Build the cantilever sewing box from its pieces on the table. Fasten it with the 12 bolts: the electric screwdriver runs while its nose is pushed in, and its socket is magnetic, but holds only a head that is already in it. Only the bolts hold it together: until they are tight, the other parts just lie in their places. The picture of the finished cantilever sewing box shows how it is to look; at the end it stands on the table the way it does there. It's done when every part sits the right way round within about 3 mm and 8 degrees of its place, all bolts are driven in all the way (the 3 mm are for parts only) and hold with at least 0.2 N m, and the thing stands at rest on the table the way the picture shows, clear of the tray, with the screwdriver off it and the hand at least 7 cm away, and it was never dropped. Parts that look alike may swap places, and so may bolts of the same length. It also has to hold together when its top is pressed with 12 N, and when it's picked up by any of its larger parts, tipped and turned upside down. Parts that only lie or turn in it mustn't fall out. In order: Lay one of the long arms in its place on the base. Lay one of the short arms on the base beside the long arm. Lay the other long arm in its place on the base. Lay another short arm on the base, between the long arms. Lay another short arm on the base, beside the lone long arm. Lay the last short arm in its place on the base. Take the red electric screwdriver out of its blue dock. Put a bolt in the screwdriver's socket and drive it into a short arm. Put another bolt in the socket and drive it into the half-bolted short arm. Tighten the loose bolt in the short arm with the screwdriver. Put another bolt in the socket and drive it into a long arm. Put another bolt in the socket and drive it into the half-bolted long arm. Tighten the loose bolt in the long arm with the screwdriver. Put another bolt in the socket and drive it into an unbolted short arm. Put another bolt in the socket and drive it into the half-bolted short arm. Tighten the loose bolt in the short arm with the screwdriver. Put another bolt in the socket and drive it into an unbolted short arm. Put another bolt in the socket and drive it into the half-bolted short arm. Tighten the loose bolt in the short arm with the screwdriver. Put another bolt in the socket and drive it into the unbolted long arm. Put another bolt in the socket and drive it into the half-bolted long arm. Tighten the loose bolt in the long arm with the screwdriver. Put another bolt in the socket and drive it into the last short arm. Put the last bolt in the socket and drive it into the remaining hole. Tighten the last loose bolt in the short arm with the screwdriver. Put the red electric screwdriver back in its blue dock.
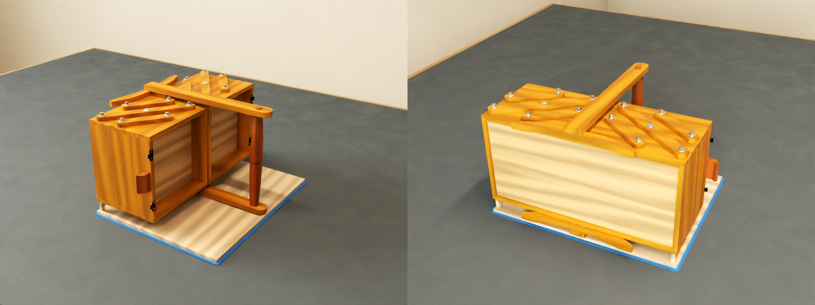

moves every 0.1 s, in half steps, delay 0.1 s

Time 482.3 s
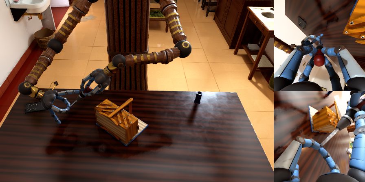C542 R396766506584554495506481402003t500489663i639500663m500511662r361500663e358714612 L426736514428567483567574510028t500523678i523500677m500476678r476500678e574688563

Ri505500496m500502501r495500496 Lt497473483
Lt497473483
Lt497473483
R496494504 Lt497473483
R485486505 Lt497473483
